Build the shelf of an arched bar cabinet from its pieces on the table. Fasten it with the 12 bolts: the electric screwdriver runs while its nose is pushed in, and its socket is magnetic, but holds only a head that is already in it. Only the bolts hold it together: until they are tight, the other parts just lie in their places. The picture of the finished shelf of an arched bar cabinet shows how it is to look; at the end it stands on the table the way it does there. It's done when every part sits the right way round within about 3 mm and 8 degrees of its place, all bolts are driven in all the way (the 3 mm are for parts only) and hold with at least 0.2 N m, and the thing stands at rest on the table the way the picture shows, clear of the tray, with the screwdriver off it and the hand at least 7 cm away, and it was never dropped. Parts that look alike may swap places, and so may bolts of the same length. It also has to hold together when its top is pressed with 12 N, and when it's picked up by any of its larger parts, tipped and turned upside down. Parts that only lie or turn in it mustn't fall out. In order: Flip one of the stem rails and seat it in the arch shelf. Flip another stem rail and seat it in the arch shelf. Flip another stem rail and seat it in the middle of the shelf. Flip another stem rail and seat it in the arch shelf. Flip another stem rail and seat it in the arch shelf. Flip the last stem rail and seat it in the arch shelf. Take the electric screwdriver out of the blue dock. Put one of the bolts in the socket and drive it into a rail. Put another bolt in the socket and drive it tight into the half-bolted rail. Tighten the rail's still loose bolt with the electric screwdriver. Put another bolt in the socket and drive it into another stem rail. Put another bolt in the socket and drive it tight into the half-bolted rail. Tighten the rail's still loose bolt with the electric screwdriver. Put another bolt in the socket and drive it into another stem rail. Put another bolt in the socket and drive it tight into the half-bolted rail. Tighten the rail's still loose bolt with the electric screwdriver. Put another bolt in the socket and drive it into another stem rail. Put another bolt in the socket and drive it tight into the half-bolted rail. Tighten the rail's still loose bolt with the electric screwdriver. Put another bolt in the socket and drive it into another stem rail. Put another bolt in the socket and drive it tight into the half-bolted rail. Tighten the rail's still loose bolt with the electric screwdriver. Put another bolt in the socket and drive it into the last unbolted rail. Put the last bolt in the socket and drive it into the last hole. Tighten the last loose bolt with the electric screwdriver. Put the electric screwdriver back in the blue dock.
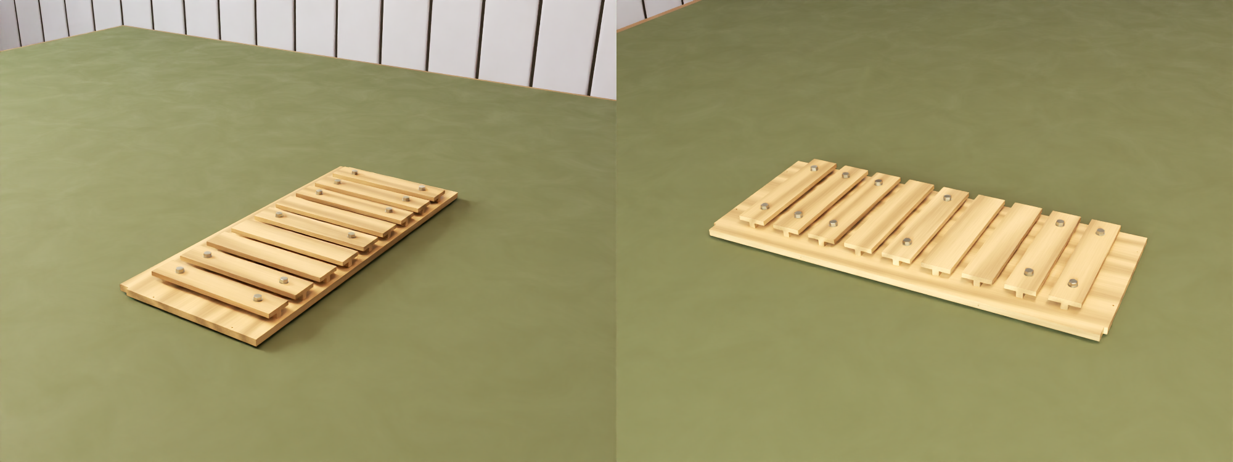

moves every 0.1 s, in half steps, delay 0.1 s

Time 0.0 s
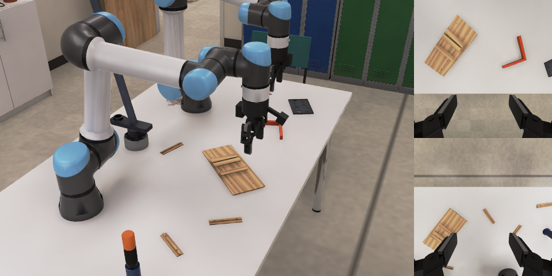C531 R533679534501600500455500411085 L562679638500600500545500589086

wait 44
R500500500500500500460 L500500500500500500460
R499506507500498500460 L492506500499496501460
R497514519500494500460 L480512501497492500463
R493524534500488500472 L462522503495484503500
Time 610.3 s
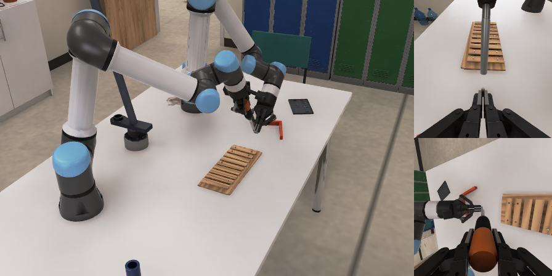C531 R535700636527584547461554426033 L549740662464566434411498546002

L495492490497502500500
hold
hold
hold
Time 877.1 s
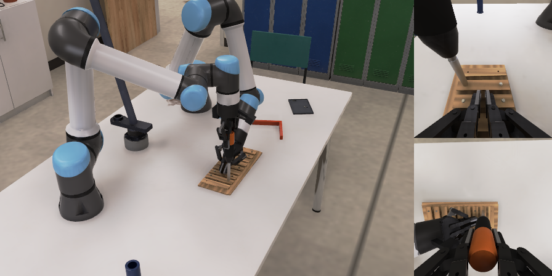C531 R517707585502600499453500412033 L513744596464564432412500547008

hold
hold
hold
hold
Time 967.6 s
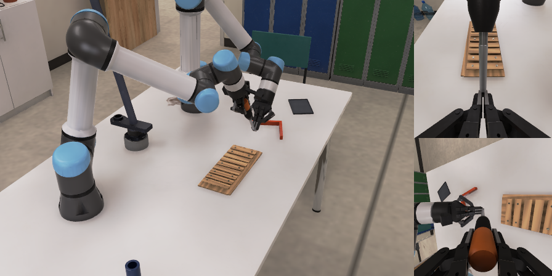C531 R535699636529584546461554425033 L547735658467573440412500547002

L498492496
L498492496
hold
hold
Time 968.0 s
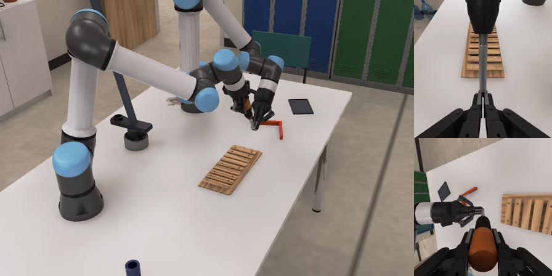C531 R535699635529584546461554425033 L547734658468573440412500547002

L500498500
R500504503501500501500 L500500500
L501502501
L503504500
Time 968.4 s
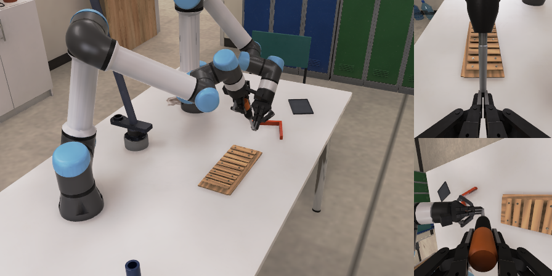C531 R535699635528584546461554425033 L547734658467573440412499547002

hold
L500500500
hold
R500500500
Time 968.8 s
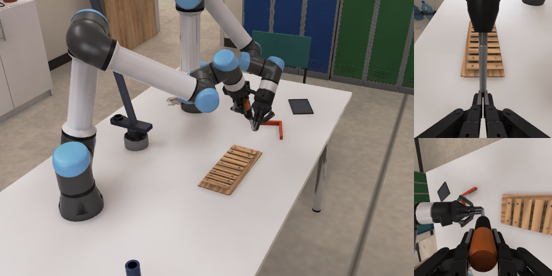C531 R535699636529584546461554425033 L547735658467573440412500547002

hold
hold
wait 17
L501500499500500500514
L501500499500500500508
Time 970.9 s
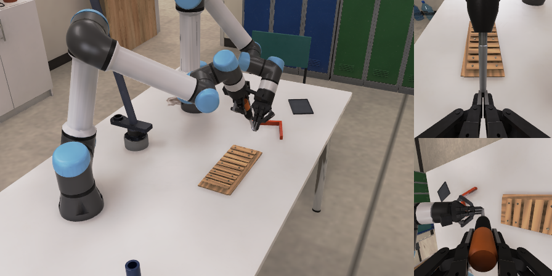C531 R535699636529584546461554425033 L547735658467573440412500547002

hold
hold
hold
hold
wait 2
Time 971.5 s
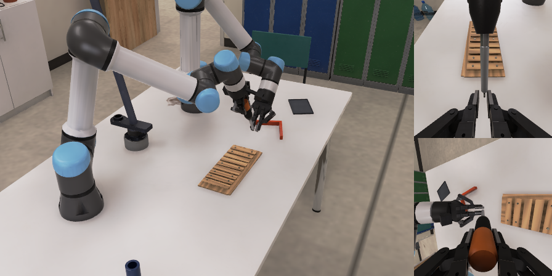C531 R535699636528584546461554425033 L547735658467573440412500547014

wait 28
R499494499 L500498503
R498490496 L502496504
R497488492 L503494508
R493488483497500500500 L502494504
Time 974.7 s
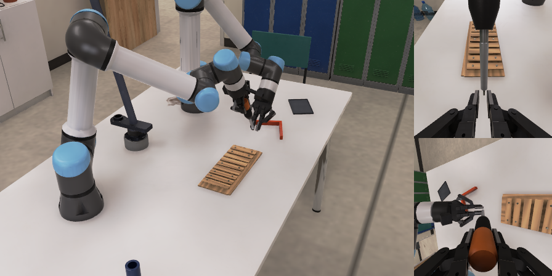C531 R534698635528584546461554425033 L548734659467573440412500547014

R488484471493502502500 L494496492
R483484453489502503500 L486500474503502500495
R477490433482502505500 L476502455504504498500
R471494418478502507500 L467504441503504497500
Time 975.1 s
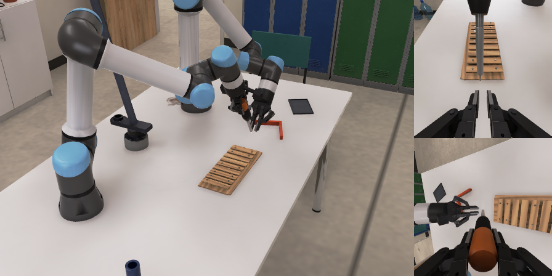C531 R531696627527588540459548423033 L546734655467574441412499548008

R471494407475502510500 L459506431501502496500
R471492401472502513500 L456508423500502497500
R468490398474500514500 L456508420
R465490399473500516500 L457508422
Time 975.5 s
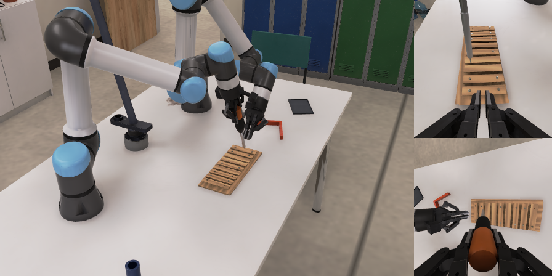C531 R525695607520595523455530416033 L537735640467575443414500551008

R465492399473500516500 L457508422496500499500
R467496406475500516500 L457508422493500499500
R471506418478498515500 L459508423493498502500
R477514436482498514500 L459508423493498502500
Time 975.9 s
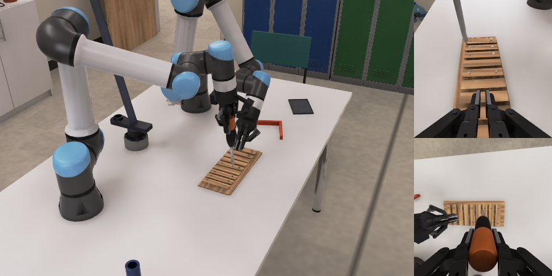C531 R517694586509599506453510412033 L527737623467574442414501551008

R484520458489500509500 L456508423492498503500
R492522476493500505500 L456508423490496505500
R498520490 L459508423490496505500
R501514499 L460510424490496505500
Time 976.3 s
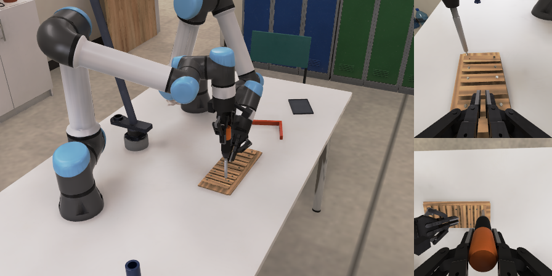C531 R514699578503600498453500412033 L518739606466571438413501549008

L461512430492496506500
R500500500 L467514441492498506500
L478514456492498506500
L487518472
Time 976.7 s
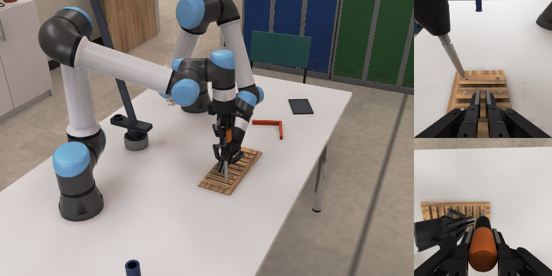C531 R514700578503600498453500412033 L510742592464567435412500548008

L495518488
L498516496
L500512497
L500514497
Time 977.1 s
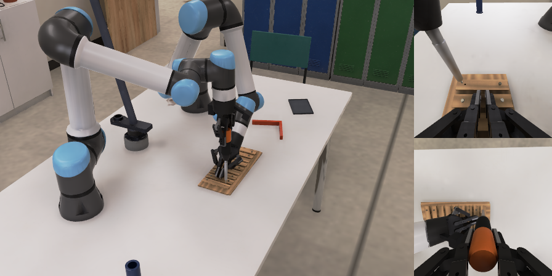C531 R514700578503600498453500412033 L509744590464565433412500547008

L500516497
hold
hold
hold
hold
